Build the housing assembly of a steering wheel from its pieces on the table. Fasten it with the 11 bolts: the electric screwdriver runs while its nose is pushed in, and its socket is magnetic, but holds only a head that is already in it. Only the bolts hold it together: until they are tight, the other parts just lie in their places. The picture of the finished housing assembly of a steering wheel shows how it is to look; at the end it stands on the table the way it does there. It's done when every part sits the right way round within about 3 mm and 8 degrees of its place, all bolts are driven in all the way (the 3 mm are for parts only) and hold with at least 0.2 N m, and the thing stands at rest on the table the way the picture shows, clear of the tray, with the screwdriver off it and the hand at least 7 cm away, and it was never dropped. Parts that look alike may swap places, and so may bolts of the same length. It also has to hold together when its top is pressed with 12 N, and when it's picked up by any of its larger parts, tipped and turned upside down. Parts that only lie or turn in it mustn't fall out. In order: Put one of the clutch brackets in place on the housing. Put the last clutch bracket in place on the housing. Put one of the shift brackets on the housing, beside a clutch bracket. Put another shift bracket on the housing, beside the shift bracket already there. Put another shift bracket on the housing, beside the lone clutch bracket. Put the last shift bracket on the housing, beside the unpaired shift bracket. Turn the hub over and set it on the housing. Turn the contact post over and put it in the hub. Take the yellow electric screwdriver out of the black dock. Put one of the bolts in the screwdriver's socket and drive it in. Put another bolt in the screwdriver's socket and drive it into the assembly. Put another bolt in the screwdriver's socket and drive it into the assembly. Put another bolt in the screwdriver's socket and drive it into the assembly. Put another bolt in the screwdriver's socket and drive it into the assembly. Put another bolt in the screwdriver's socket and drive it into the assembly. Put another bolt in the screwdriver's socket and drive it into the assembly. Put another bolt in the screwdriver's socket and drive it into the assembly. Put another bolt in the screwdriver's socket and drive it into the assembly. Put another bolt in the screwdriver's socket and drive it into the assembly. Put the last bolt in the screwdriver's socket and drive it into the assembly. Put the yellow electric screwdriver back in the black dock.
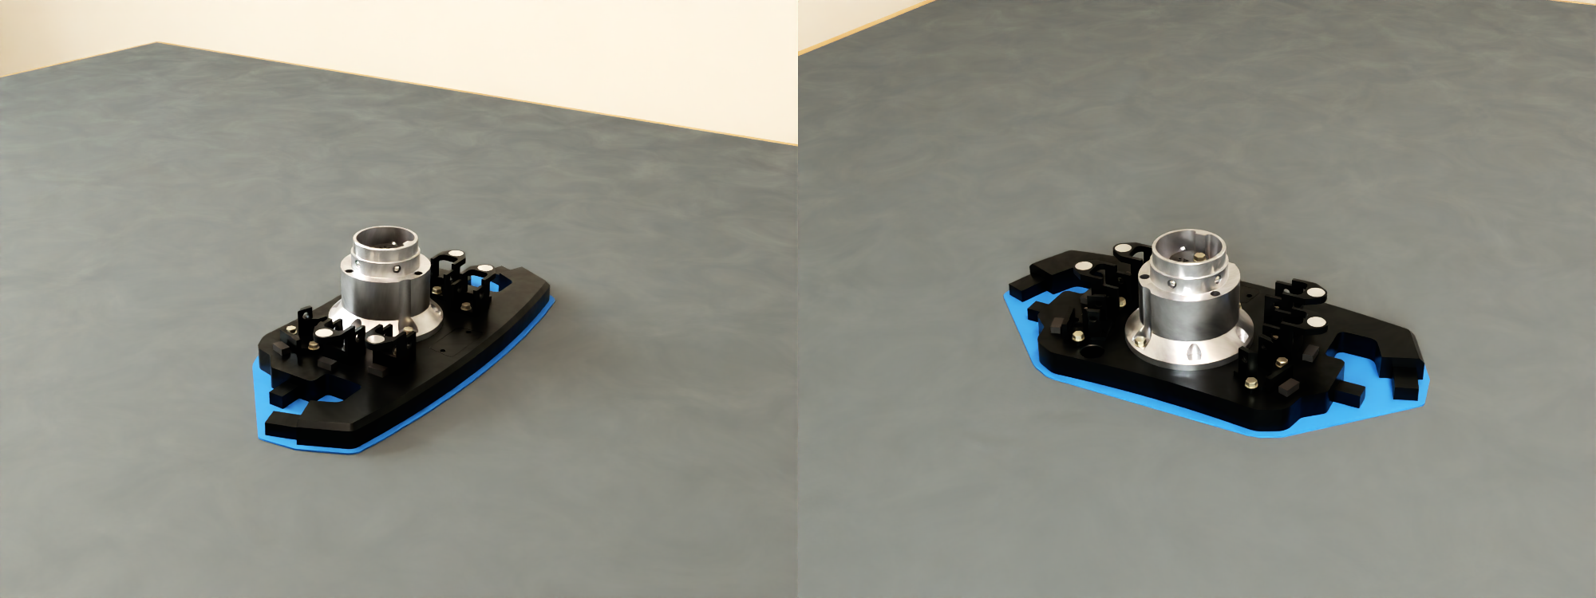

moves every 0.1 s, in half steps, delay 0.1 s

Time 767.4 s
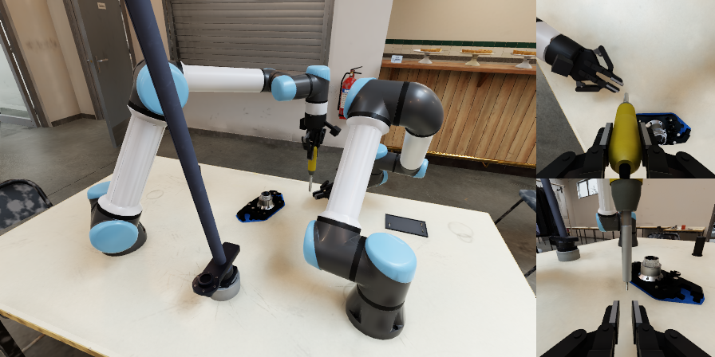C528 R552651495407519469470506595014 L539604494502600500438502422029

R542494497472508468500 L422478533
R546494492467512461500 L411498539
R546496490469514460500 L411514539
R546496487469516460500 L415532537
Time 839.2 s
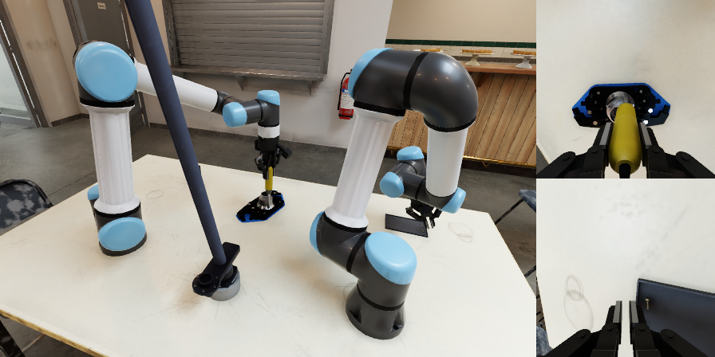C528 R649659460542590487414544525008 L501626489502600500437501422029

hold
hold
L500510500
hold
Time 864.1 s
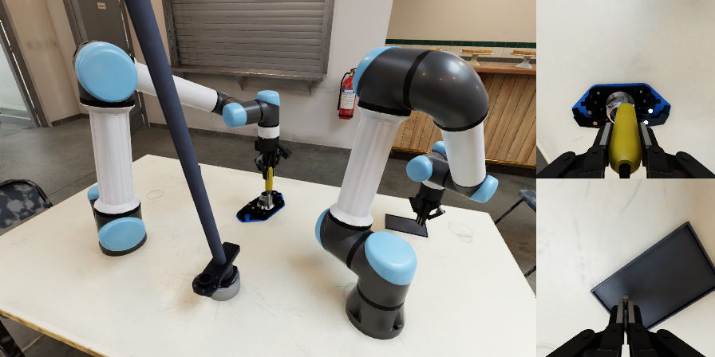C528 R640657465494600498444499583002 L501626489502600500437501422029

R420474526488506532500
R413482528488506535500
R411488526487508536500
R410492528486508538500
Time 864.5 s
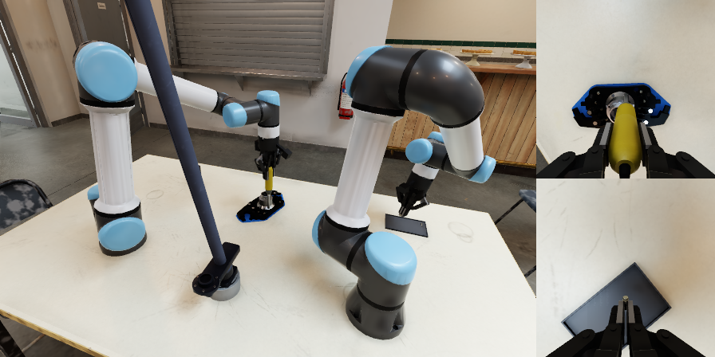C528 R622653471470595490450493586002 L501626489502600501437501422029

R410496528484506537500 L498508499
R408500527484506537500 L501496496
R410502528486506535500 L507482492
R410504528484506537500 L518468489
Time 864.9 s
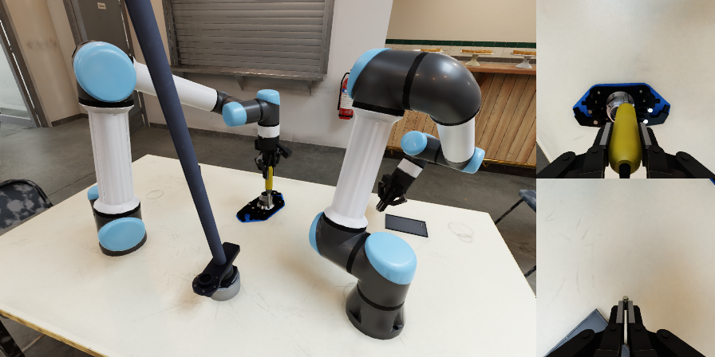C528 R602652477447583481456492589002 L501624489501600502437502422029

R411504529484508537500 L532450491
R410504528484508537500 L546438495
R410502525484506537500 L561438500
R410500525484506537500 L570442505
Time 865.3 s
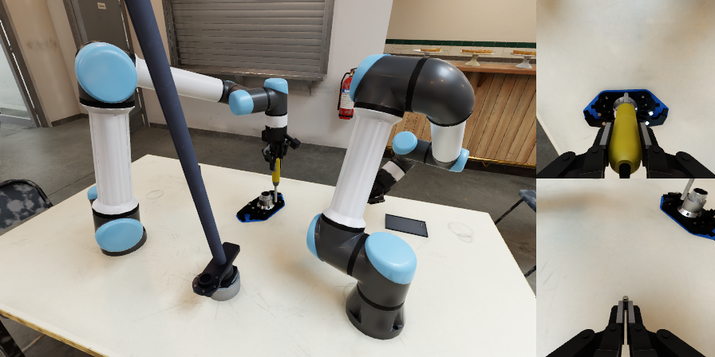C528 R583653482427564475462492592002 L511612487502600501437502422029

R411498526483504535500 L574450509
R410500528483504535500 L579454513
R411502526483504535500 L580464514
R411502526483504535500 L586474516
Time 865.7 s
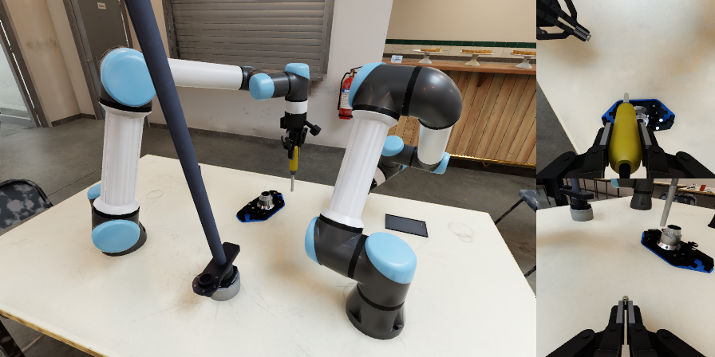C528 R566652487415544471465495594002 L526603489502600501437502422029

R415500525483504532500 L585490515
R429500521484504528500 L563510510
R449500517489504522500 L537526506
R464500511493502515500 L517526504
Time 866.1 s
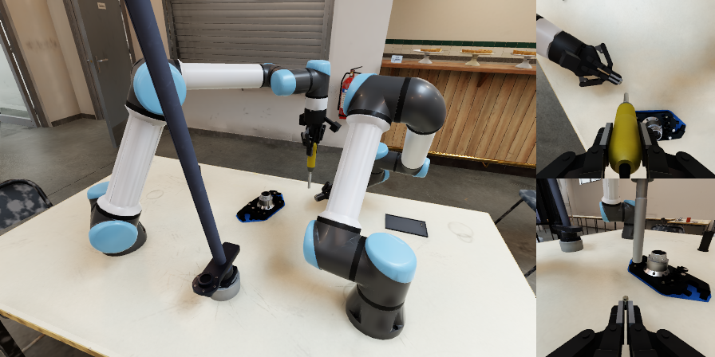C528 R548652493407520469468500595002 L542604492502600501437501422029

R478500507496502510500 L503518503
R490500505498502506500
L499500502
hold
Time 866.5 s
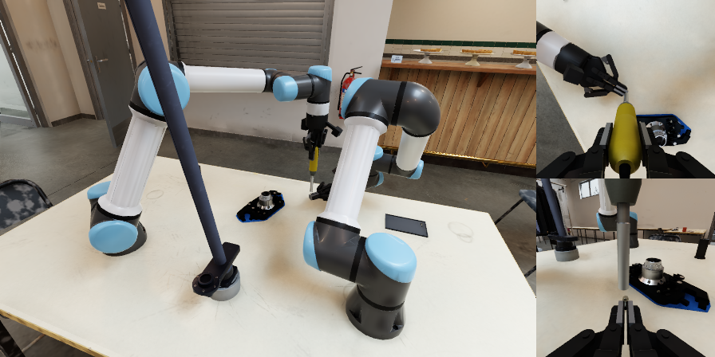C528 R545652494406515469468500595002 L543606492502600501437502422029

hold
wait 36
L500502500
L499508502
L496514502
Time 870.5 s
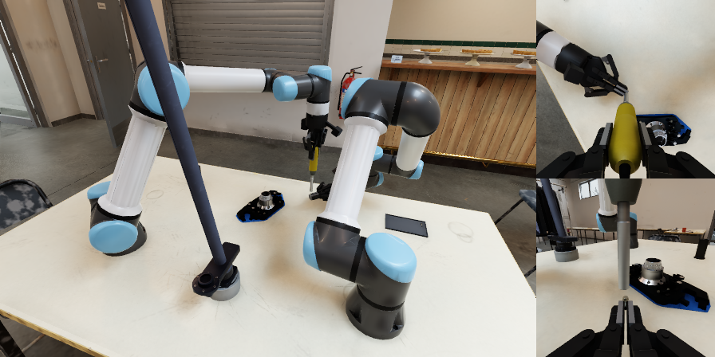C528 R545652494406515469469500595002 L543606492502600501437502422029

R500498500 L494516500500498500500
L494514500
L499506502
L502502504
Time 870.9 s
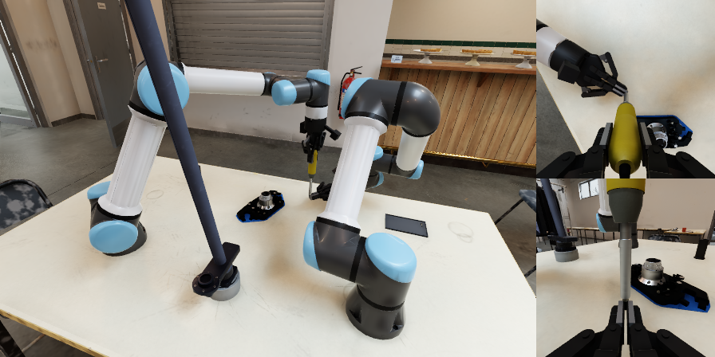C528 R545652494406515469469500595002 L542610493502600501438502422029

L506502502
hold
L501502496
L497502495
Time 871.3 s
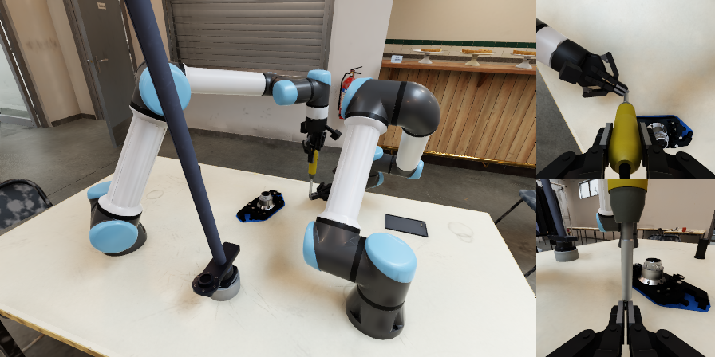C528 R545652494406515469469500595002 L542610493502600501438502422029

L494502498
L493502502
L497502503
L502500501
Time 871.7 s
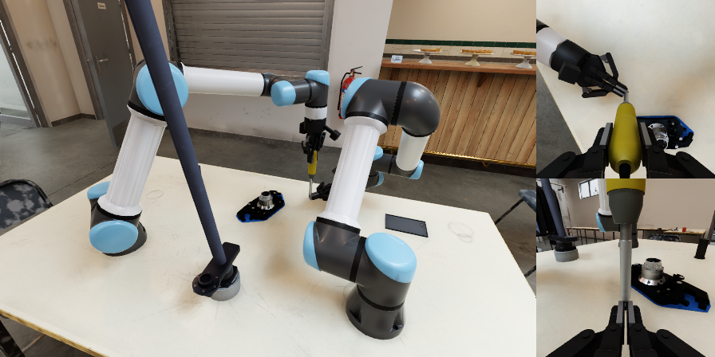C528 R545652494406515469469500595002 L541610493503600501438503422029

hold
hold
hold
hold
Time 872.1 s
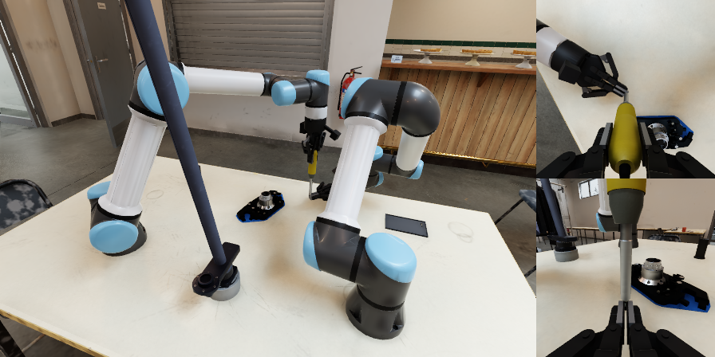C528 R545652494406515469469500595002 L542610493503600500438502422029

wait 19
L500500500502486501500
L503500500502468501500
L503500500502458501500
L502500501500454500500
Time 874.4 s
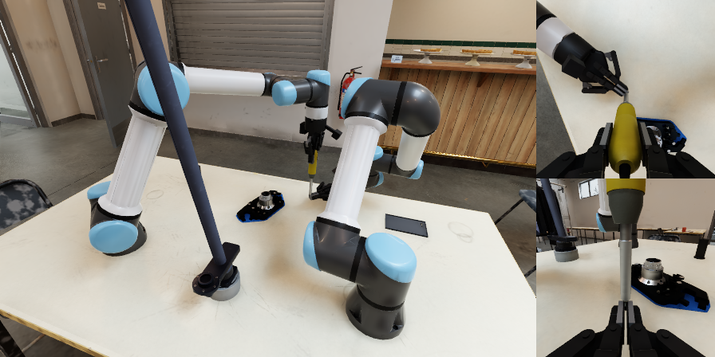C528 R545652494406515469469500595002 L542610493502600501455502411029

L499500502500458500500
L500500500500466500500
L500500500502492501500
L500500500502524501500
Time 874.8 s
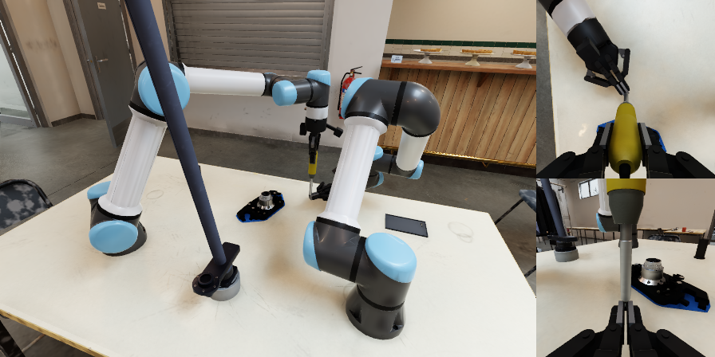C528 R545652494406515469469500595002 L542610493502600501475501403029

L500500500500540500500
L500502500500544500500
L500502500500546500500
L500500500500546500500
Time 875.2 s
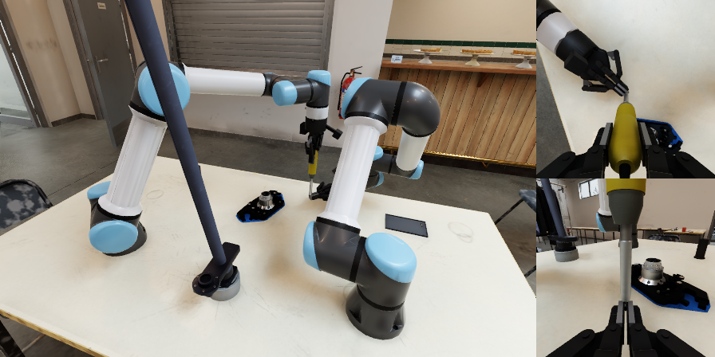C528 R545652494406515469469500595002 L542610493502600501445502416029

L500500500500546500500
L500500500500546500500
L502500501500546500500
L502498501500544500500
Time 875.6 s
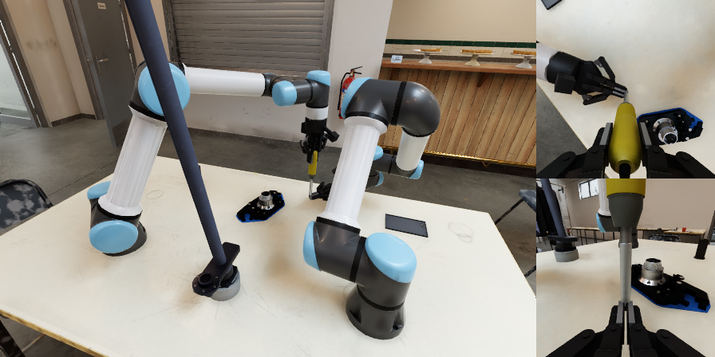C528 R545652494406515469469500595002 L542610493502600500420502441029

L502498501500544500500
L500498500500546500500
L500498500500542500500
L500498500500536500500
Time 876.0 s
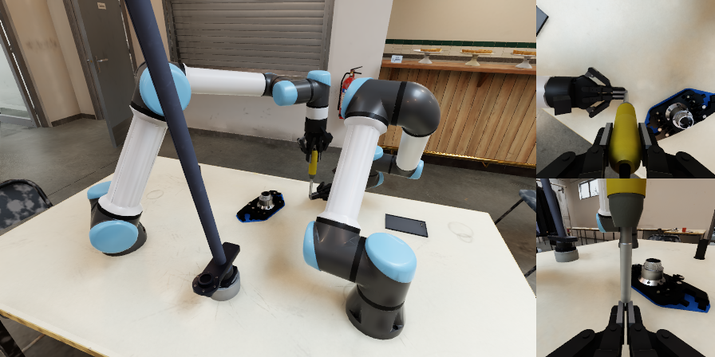C528 R545652494406515469469500595002 L542610493502600500404502471029

L500498500500512500500
L500500500500482500500
L500500500500478500500
L500502500500496500500
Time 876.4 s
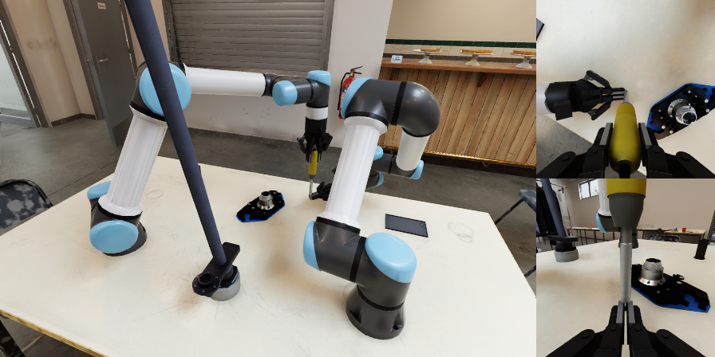C528 R545652494406515469469500595002 L542610493502600500405502468029

hold
hold
hold
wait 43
R500500500500500500508
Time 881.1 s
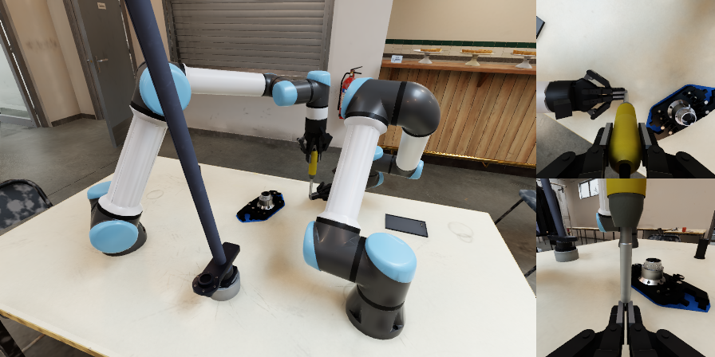C528 R545652494406515469469500595002 L542610493502600500405502469029

hold
hold
hold
L500496500
R513498503 L500484500
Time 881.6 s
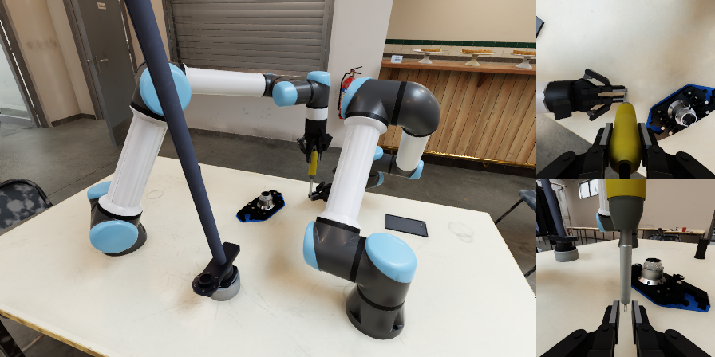C528 R545652494406515469469500595014 L542611493502600500405502469029

R528496508 L497470503
R540496508494500492500 L478460507500492500500
R546496505486500480500 L452458509500482500500
R550496501479502469500 L429464515500474500500
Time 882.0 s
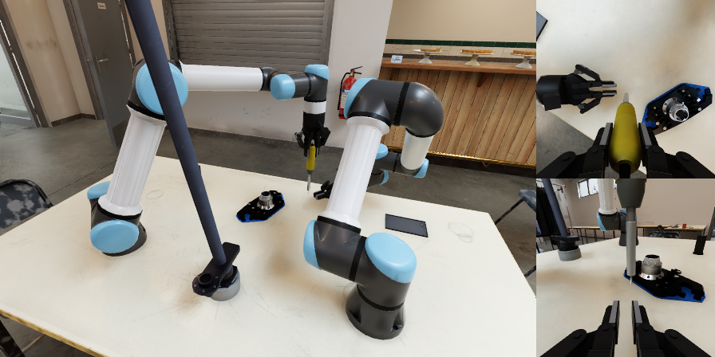C528 R553651495407520468469507595014 L537603494502600500407502463029

R556498496475502462500 L411476521502470501500
R558498492473504461500 L404490523502468501500
R556496490473506458500 L400500524500468500500
R559496490474508457500 L398512526499468502500
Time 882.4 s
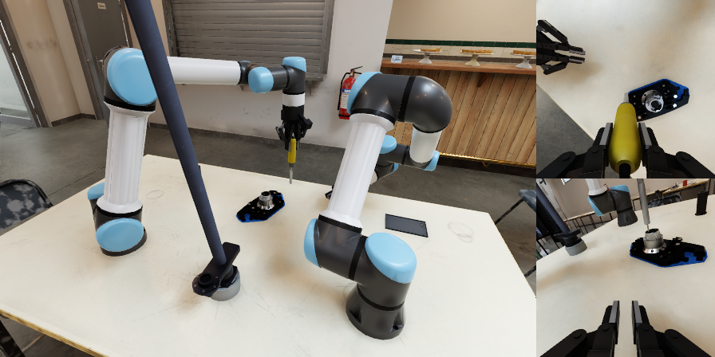C528 R566651494415539465478534592014 L517601499503600501418503443029

R560496488477510456500 L400522527500468503500
R560496488478512458500 L408536524500468503500
R560496488478514458495 L418550519502470501500
R559498487480514456500 L448556511502480501500
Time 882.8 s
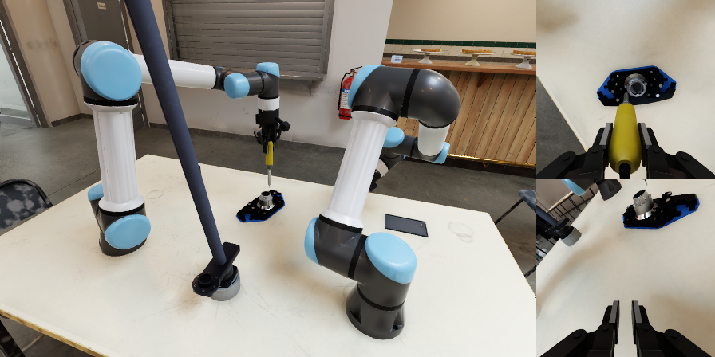C528 R579650491427558465501553585014 L497609504502600501434502425029

R557498486481516455500 L479554503500490500500
R558496484483518456500 L494542500
R560496486486520459500 L500526500
R558496484486522459500 L500512500
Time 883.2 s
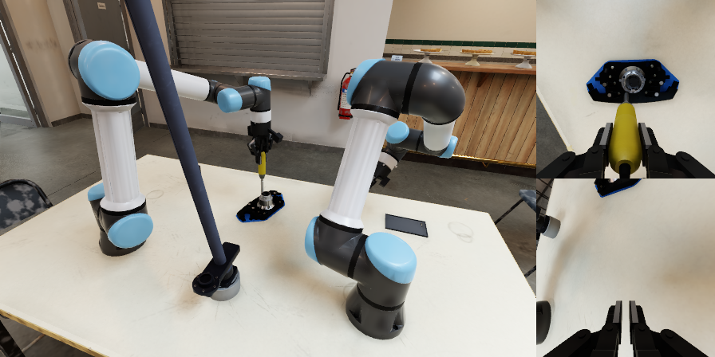C528 R592649488443574465530559575008 L494618505502600501438502422029

R558498484487522457500
R558498484490522457500
R560498483493524457500
R560498483494526458500
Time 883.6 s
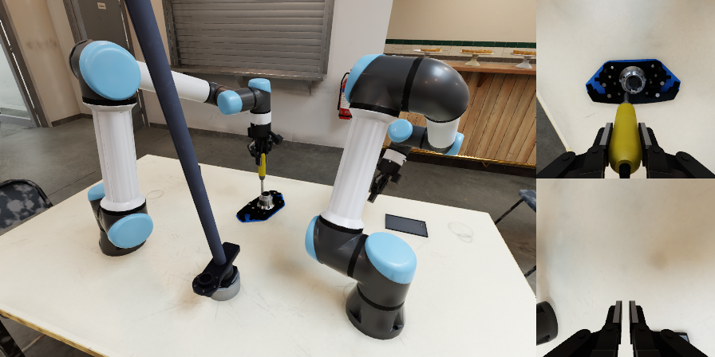C528 R605649484462586467561550561008 L494619505502600501437502422029

R557496483496528459500
R558496484497528458500
R558500482500528457500 L500500500502498501500
R558502482503528460500
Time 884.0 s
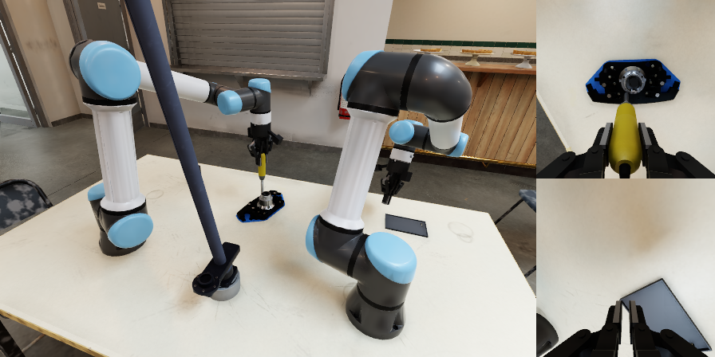C528 R618648481482594471585529544008 L494619505502600501438502422029

R560502483503530460500 L500498500500500500500
R560502483506530460500
R557506483508530460500
R557506483510530461500
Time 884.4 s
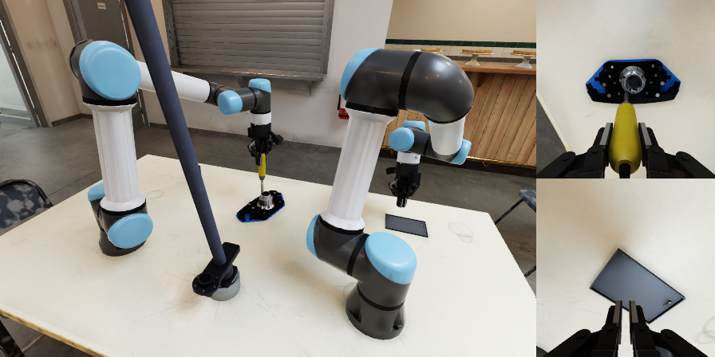C528 R629649477501597476596505526008 L494619505502600501438502422029

R558506482511530462500
R558508482514530462500
R557512483517530462500
R557516483519530463500
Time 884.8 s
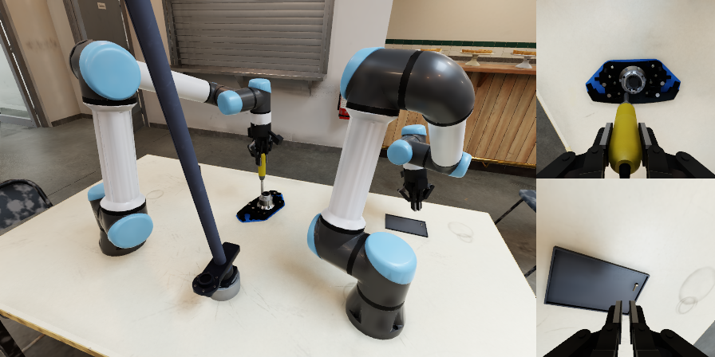C528 R644651473525595483597474498008 L494619505502600501438502422029

R554522486519528466500
R540528490518520473500
R524532494513512482500
R510530498505506491500
